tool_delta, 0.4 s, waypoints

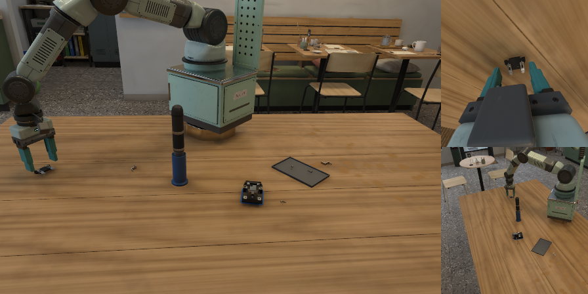R -507 472 811, 1 100 1, 51 -1 86, 61. Camera 508, 1 45 89, 100 -3 0

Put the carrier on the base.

R509502510500501500500
